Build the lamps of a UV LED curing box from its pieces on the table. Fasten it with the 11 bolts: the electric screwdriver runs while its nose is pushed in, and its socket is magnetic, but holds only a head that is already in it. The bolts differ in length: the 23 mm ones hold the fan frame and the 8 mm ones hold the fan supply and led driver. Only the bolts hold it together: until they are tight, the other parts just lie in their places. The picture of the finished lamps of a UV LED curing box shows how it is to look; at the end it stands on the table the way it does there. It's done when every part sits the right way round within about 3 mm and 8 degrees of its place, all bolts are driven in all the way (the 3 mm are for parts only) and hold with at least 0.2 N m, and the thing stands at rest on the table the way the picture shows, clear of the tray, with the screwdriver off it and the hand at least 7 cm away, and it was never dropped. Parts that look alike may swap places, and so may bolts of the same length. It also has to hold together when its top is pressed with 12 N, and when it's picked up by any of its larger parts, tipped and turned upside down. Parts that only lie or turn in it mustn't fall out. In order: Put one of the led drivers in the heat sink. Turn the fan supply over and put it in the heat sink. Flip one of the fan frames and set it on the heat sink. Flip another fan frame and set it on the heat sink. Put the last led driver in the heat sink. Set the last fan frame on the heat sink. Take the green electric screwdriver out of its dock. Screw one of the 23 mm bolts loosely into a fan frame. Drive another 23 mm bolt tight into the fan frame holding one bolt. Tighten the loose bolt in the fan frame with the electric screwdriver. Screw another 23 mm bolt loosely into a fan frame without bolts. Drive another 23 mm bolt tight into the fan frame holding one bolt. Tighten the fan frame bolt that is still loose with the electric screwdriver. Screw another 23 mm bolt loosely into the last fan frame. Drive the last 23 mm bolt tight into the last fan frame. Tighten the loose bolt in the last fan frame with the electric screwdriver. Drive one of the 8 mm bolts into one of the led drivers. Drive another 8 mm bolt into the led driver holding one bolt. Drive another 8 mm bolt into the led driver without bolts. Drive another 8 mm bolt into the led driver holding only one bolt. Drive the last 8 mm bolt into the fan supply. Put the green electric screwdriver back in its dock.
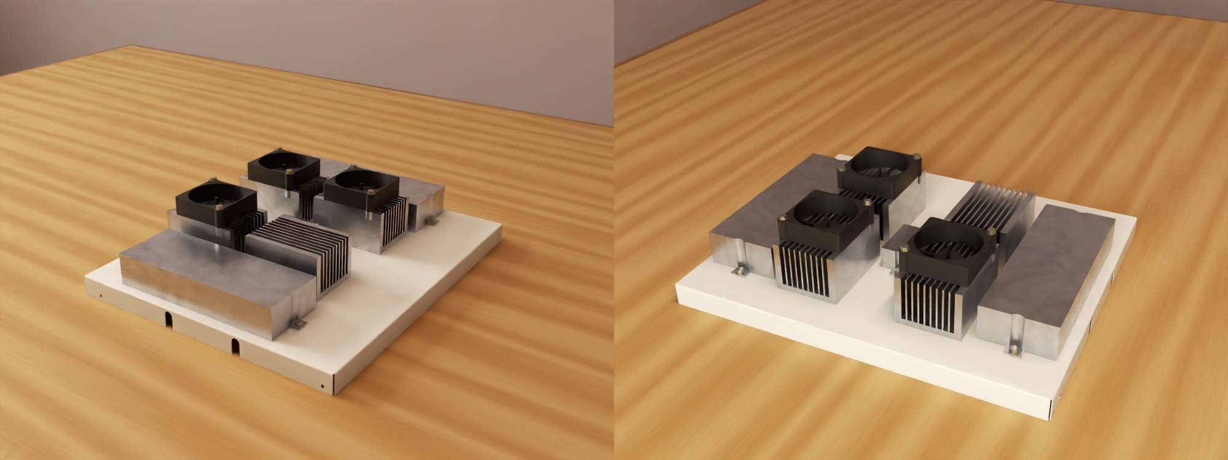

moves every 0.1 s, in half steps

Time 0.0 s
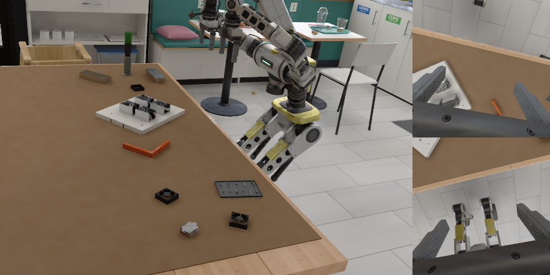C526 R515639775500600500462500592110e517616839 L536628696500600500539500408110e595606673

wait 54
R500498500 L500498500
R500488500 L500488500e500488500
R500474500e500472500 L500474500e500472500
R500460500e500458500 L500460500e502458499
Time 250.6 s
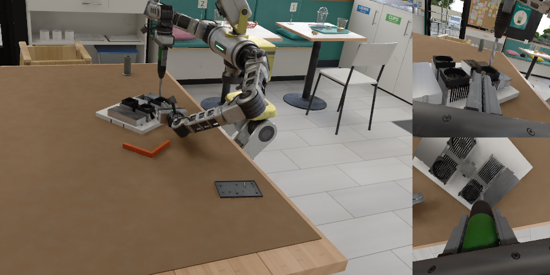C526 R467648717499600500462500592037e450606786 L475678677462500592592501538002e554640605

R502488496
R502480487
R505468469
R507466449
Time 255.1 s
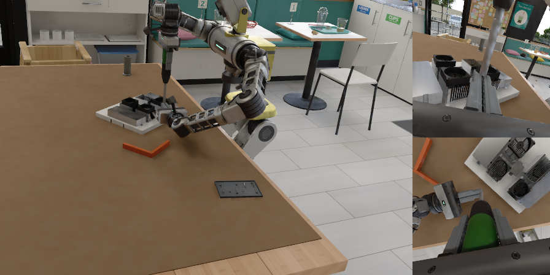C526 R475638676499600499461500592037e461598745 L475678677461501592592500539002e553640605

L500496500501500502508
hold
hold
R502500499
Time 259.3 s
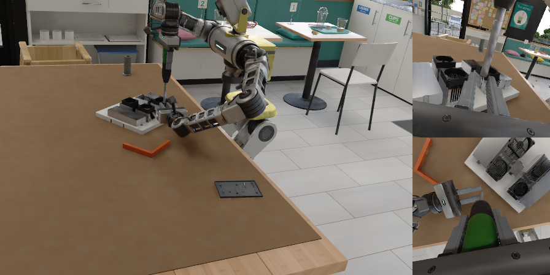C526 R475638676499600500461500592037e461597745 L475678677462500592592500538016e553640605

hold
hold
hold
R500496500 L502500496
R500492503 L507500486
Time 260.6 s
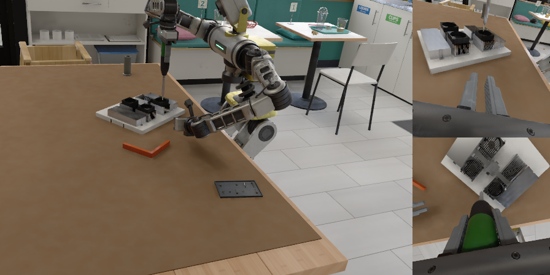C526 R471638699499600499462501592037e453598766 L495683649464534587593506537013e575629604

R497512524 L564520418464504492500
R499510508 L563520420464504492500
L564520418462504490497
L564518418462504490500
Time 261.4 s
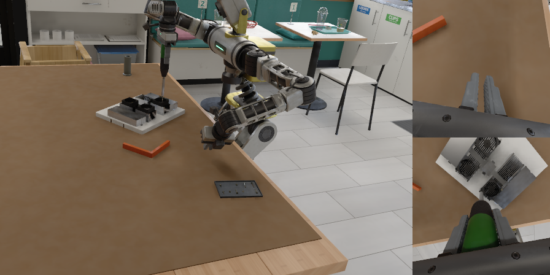C526 R471640701499600499462500592037e452600769 L523691613476580556596510526010e597625610

L564516418463506487500
L564516418463506487500e526500515
Re501492502 L564514415464506489500
L566514414464508489500e522500513
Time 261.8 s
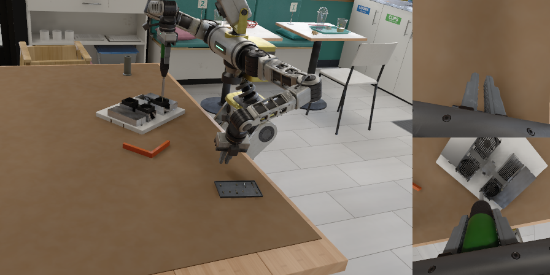C526 R471640701499600499461500592037e452600769 L536694596485592535598508521010e603624614

L566514414464508486500
L564512415464506486500
L561510421465506487500
L552508434472504489500
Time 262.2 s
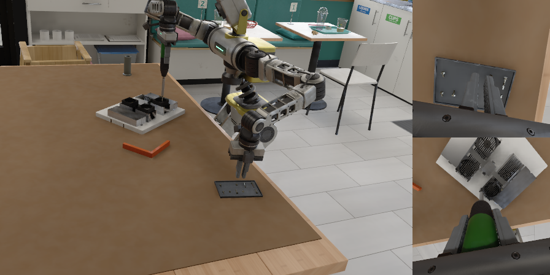C526 R471640701499600499462500592037e452600769 L552697576497600508599502513010e607623616

L535506454481504493500e507504505
Re497494500 L519504473488502495500
L508500488e501502502
Re498494501
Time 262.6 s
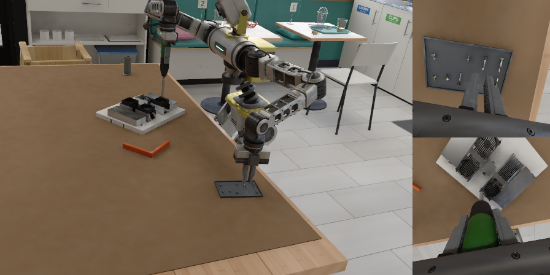C526 R471640701499600499462500592037e452600769 L556698571500600500599500512010e607622616

Le504510502
hold
hold
hold
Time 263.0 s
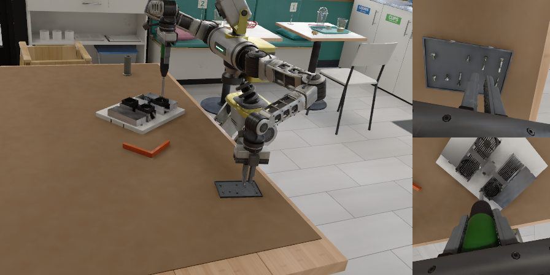C526 R471640701499600499462500592037e452600769 L556698571500600500599500512010e608624617

hold
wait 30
R500500500 L500502503
R498502501 L500504506
R498506501 L499510511500502500500
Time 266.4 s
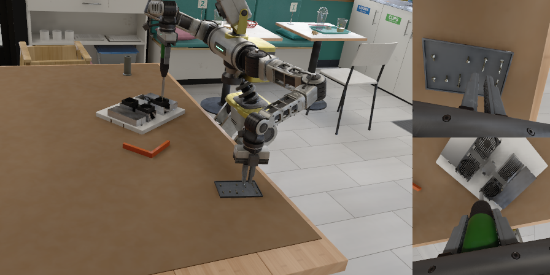C526 R471640701499600499462500592037e452600769 L556698572500600500599500512010e608623617

R498510501 L499514517
R500510500 L499518517
R500508500 L500518513
R500508500 L501516507
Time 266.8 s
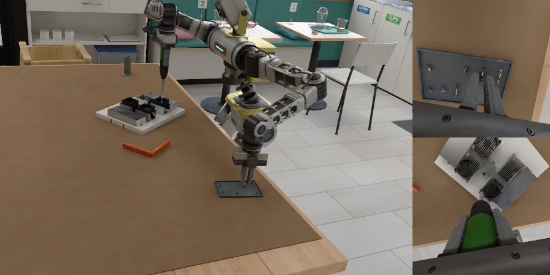C526 R471642701499600499462500592037e452601770 L556701575500600500599500512010e608623617

R500510500 L500514503
R498508501 L498512501
R497508500 L500508500
hold
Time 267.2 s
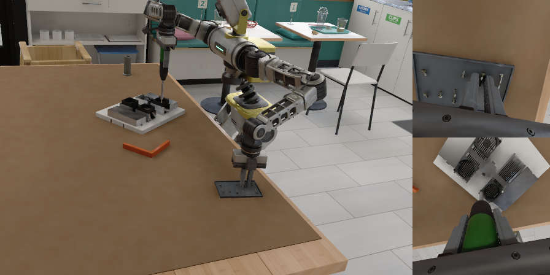C526 R471644701499600499461500592037e451602770 L556704575500600500599500511010e608623617

R500496497
R503496497
R503496500
hold
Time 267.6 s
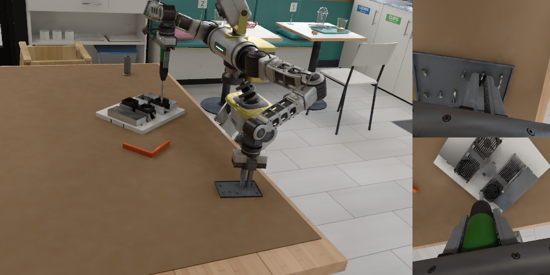C526 R471644701499600500461500592037e451602769 L556704575500600500599500511010e608623617

R500496503
hold
hold
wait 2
R502498499
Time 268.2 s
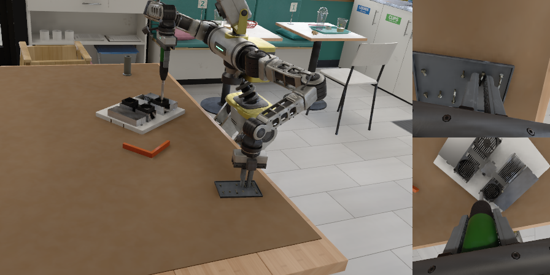C526 R471644701499600499462500592037e451602770 L556704575500600500599500511010e608623617

hold
hold
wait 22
R500498500 L500500500500498500500
R500500500 L500500500500490500500
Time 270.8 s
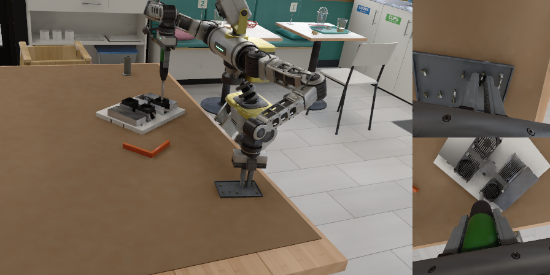C526 R471644701499600499462500592037e451602770 L556704575500600500599500512010e608623617

R500502500 L503500500500484500500
R500504500 L503500500500480500500
R500506500 L501500502500482500500
R500506500 L500500500
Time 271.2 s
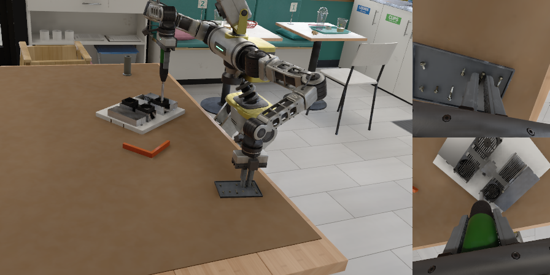C526 R471645701499600499461500592037e451603770 L556704575500600500597500524010e608623617

R500504500 L500500500500496500497
hold
R502500499 L500500500
hold
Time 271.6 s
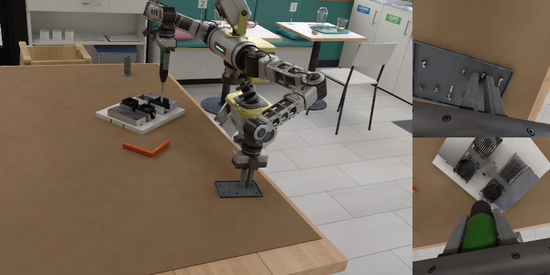C526 R471646701499600499462500592037e451603769 L556704575500600500596500527010e608623617

hold
hold
L500500500500502500497
hold
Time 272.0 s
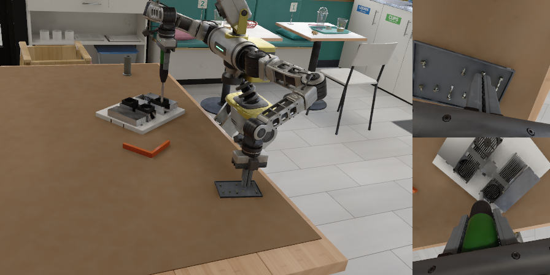C526 R471646701499600500462500592037e451603769 L556704575500600500596500526002e608623617

L500500500500500500500
L500498500
L500494500
L500486500500500500508
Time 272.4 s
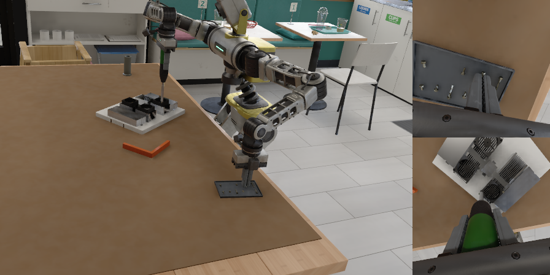C526 R471646701499600500462500592037e451603769 L556704575500600500596500526002e608623617

L500482500
L500484500
L500490500
hold
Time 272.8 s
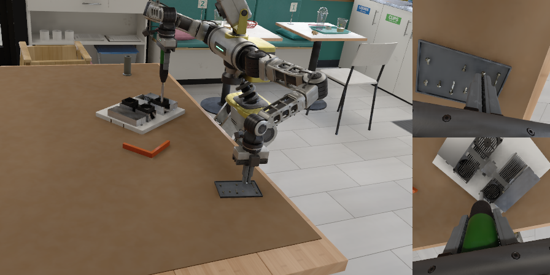C526 R471646701499600500462500592037e451603769 L556701576500600500596500526002e609622618

hold
hold
hold
hold
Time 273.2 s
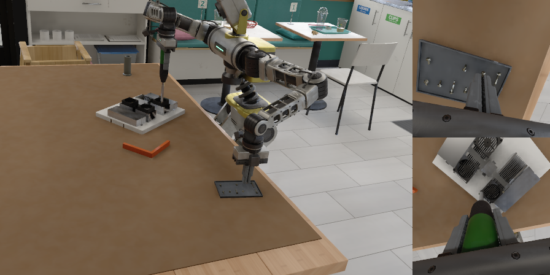C526 R471646701499600500462500592037e451603769 L556701575500600500596500526002e609622618

hold
hold
hold
hold
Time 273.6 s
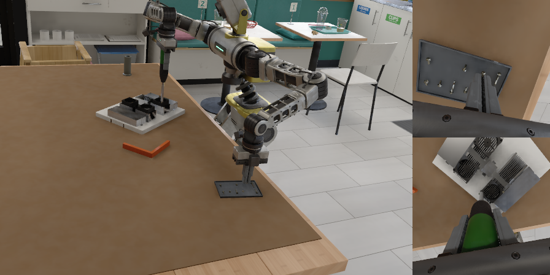C526 R471646701499600500462500592037e451603769 L556701575500600500596500526002e609622618

hold
hold
hold
hold
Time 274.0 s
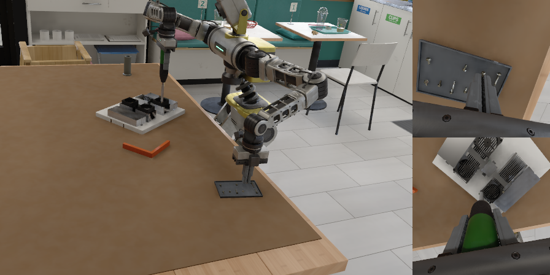C526 R471646701499600500462500592037e451603769 L556701575500600500596500526002e609622618

hold
hold
hold
hold
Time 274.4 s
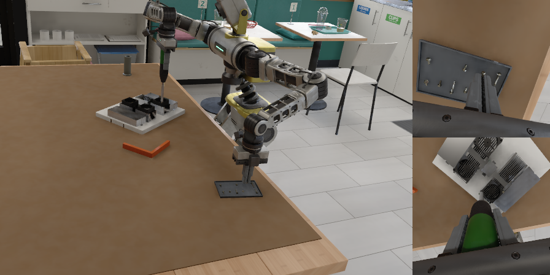C526 R471646701499600500462500592037e451603769 L556701575500600500596500526002e609622618

hold
hold
hold
hold
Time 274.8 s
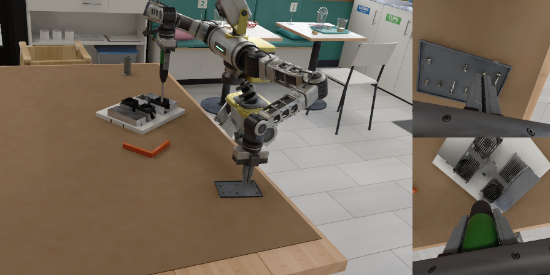C526 R471646701499600500462500592037e451603769 L556701575500600500596500526002e609622618

hold
R500498500
R500496500
R501494502
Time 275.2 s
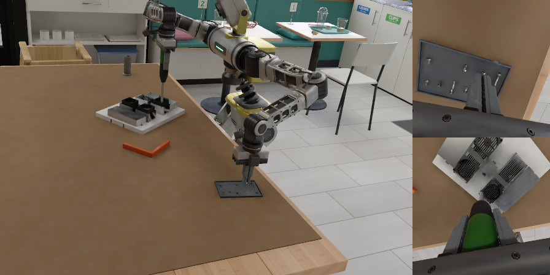C526 R471646701499600500461500592037e451603769 L556701575500600500596500526002e609622618

R501496502
R500498500
R500502500
hold
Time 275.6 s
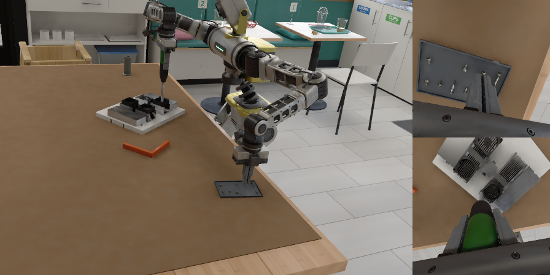C526 R471646701499600499462500592037e451603770 L556701575500600500596500526002e609622618

hold
hold
hold
hold
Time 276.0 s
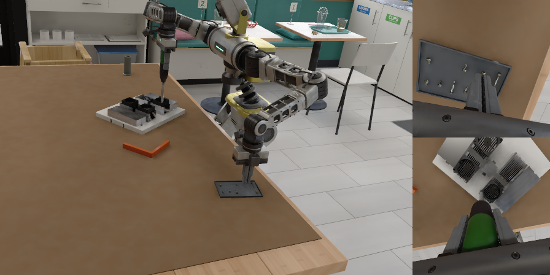C526 R471646701499600499462500592037e451603770 L556701575500600500596500526002e609622618

hold
hold
hold
hold
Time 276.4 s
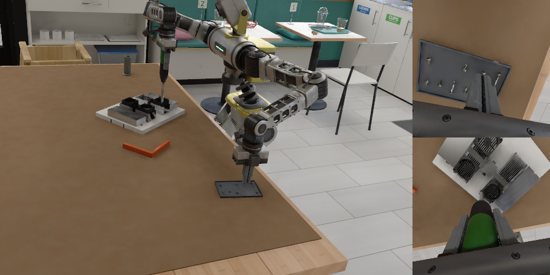C526 R471646701499600499462500592037e451603770 L556701575500600500596500526002e609622618

hold
hold
hold
hold
